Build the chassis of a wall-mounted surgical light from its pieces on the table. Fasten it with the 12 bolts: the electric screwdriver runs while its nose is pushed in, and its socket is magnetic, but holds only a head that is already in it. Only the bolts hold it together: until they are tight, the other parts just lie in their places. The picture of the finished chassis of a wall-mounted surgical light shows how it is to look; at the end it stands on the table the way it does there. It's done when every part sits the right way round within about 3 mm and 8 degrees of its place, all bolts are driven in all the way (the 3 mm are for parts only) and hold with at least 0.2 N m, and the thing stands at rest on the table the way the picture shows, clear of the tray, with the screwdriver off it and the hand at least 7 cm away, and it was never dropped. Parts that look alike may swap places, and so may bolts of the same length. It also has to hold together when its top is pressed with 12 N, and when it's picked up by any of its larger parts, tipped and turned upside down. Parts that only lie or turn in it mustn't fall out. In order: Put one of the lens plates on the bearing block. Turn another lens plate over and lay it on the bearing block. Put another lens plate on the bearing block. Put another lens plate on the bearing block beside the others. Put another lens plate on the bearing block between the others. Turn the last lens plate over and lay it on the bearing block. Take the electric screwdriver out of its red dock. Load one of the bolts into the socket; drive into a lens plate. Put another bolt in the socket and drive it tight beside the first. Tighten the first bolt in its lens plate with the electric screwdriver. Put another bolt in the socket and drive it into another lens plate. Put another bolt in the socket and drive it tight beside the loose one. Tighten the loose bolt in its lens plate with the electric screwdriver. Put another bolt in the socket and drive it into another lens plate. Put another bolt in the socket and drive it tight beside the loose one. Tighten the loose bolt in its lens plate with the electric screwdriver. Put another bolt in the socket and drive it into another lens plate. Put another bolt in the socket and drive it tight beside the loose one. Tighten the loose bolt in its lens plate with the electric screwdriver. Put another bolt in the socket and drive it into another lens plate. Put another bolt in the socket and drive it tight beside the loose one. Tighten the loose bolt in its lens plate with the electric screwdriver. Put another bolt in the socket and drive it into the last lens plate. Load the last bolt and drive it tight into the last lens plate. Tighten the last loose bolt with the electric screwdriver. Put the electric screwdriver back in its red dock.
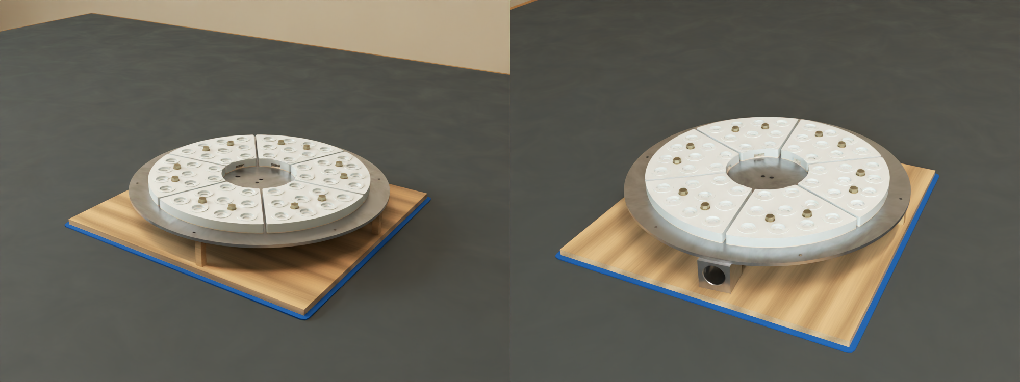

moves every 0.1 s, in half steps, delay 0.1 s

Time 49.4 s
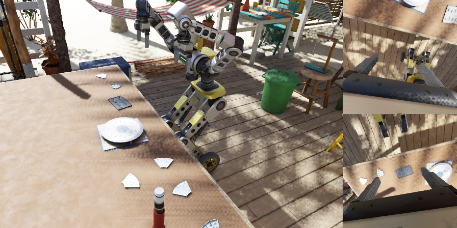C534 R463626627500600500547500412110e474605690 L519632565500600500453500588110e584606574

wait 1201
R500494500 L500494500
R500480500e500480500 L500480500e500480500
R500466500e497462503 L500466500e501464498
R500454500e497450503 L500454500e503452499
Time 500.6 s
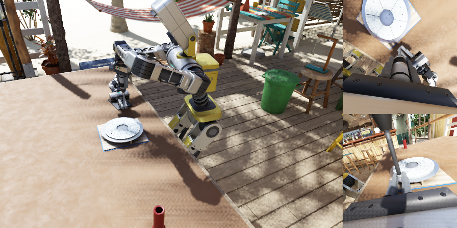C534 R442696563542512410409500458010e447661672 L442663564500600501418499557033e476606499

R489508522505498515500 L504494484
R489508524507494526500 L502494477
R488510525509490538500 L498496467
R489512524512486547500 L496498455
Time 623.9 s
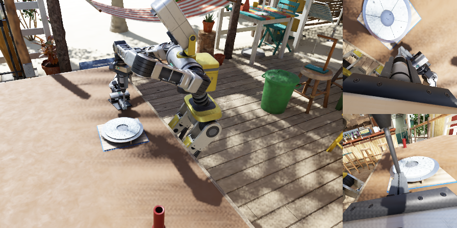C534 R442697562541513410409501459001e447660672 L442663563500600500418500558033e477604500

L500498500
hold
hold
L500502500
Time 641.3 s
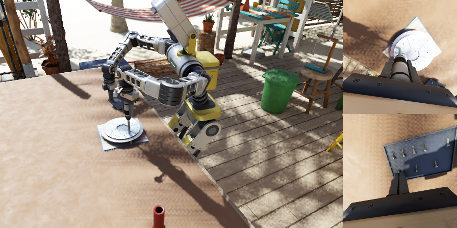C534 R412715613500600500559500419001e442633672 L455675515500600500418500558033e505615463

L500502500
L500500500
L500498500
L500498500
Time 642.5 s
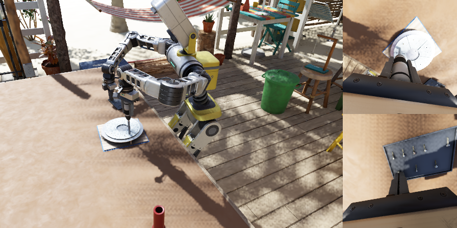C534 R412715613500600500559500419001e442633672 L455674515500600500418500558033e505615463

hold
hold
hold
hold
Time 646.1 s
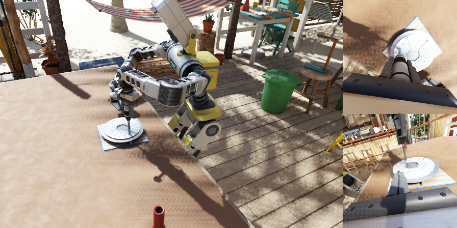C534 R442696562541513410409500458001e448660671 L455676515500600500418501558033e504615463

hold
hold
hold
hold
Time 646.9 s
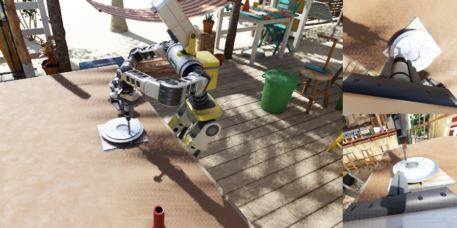C534 R442696562541513410409500458001e447660671 L455676515500600500418500558033e504615463

L500506500
L500502500
L500500500
L500500500
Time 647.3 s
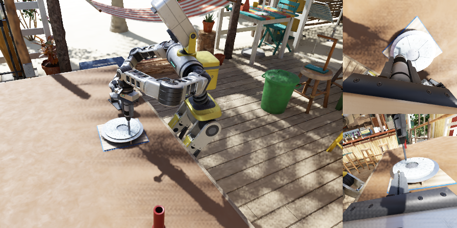C534 R442696562541513410409500458001e447660671 L455675515500600500418500558033e504615463

L500500500
L500500500
hold
hold
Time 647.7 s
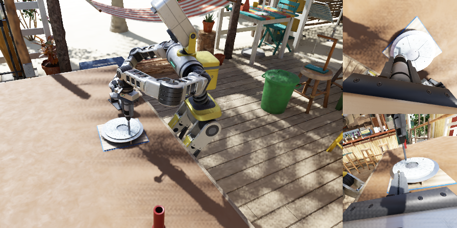C534 R442696562541513410409500458001e447660671 L455675515500600500418500558033e504615463

hold
hold
hold
hold
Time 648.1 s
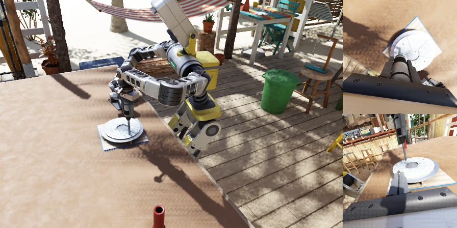C534 R442696562541513410409500458001e447660671 L455675515500600500418500558033e504615463

hold
hold
hold
hold
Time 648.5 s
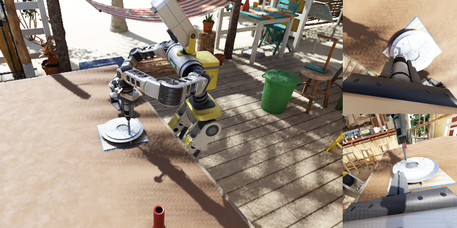C534 R442696562541513410409500458001e447660671 L455675515500600500418500558033e504615463

hold
hold
hold
hold
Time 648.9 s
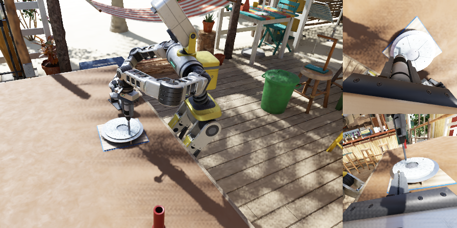C534 R442696562541513410409500458001e447660671 L455675515500600500418500558033e504615463

hold
hold
hold
hold
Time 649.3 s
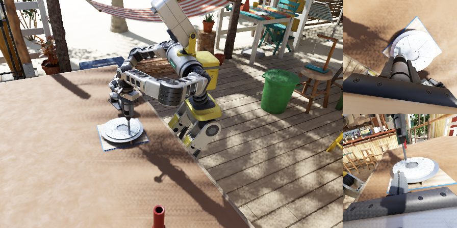C534 R442696562541513410409500458001e447660671 L455675515500600500418500558033e504615463

hold
hold
hold
hold
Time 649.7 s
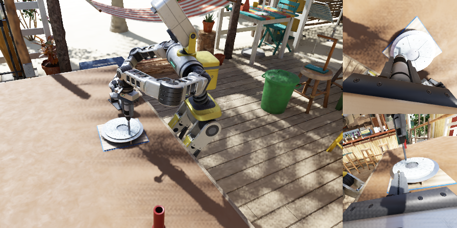C534 R442696562541513410409500458001e447660671 L455675515500600500418500558033e504615463

hold
hold
hold
hold
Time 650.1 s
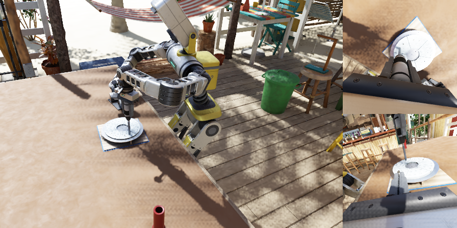C534 R442696562541513410409500458001e447660671 L455675515500600500418500558033e504615463

hold
hold
hold
hold
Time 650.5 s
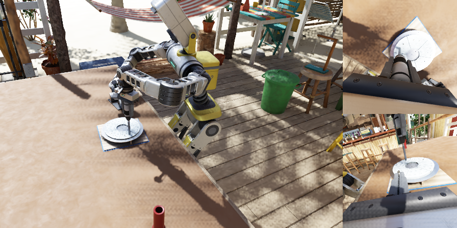C534 R442696562541513410409500458001e447660671 L455675515500600500418500558033e504615463

hold
hold
hold
hold
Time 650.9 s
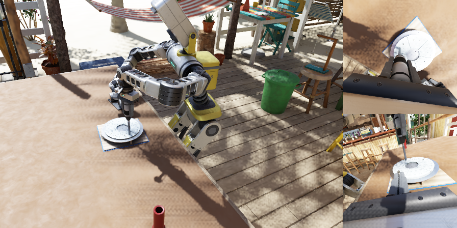C534 R442696562541513410409500458001e447660671 L455675515500600500418500558033e504615463

hold
hold
hold
hold
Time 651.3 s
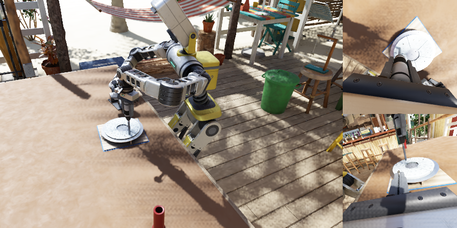C534 R442696562541513410409500458001e447660671 L455675515500600500418500558033e504615463

hold
hold
hold
hold
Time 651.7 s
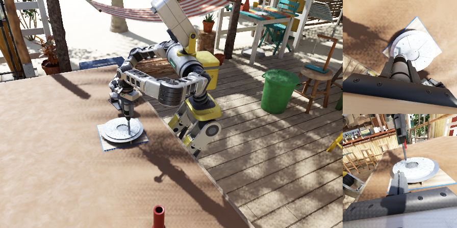C534 R442696562541513410409500458001e447660671 L455675515500600500418500558033e504615463

hold
L500498500
L500494500
L498488499
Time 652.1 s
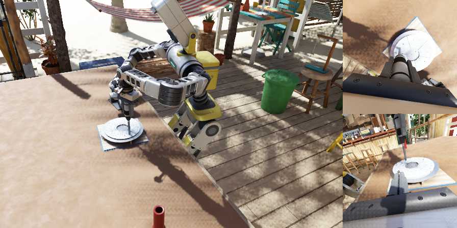C534 R442696562541513410409500458001e447660671 L455675515500600500418500558033e505615463

L494482498
L488482493
L481490488
L479496488
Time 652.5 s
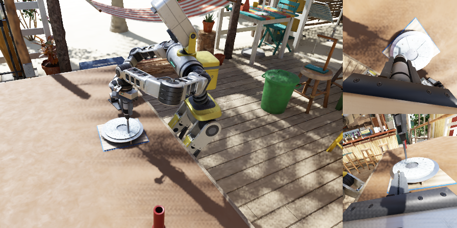C534 R442696562541513410409500458001e447660671 L453672514500600500418500558033e504614464

L482500491
L487502495
L493504497
L496504499
